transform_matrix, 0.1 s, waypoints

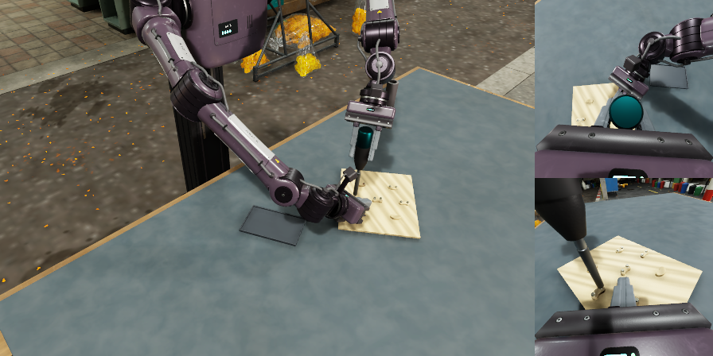R 650 -13 22, 10 88 -47, 99 -11 1, 0. L 617 -19 165, 26 -51 -82, -89 -45 0, 35. Base. Camera 1070 -746 772, -57 52 -64, 68 73 -1
right matrix: 0.044 0.994 0.102 0.650 0.468 -0.110 0.877 -0.013 0.883 0.009 -0.470 0.022; gripper: 0.000
left matrix: 0.372 -0.891 0.259 0.617 -0.732 -0.453 -0.509 -0.019 0.571 0.000 -0.821 0.165; gripper: 0.035
base: 0.000 0.000 0.000

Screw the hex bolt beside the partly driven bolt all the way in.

right matrix: 0.056 0.994 0.097 0.648 0.488 -0.112 0.866 -0.012 0.871 -0.001 -0.491 0.015
left matrix: 0.372 -0.892 0.258 0.616 -0.731 -0.453 -0.510 -0.016 0.571 0.001 -0.821 0.168; gripper: 0.000
base: 0.000 0.000 -0.001
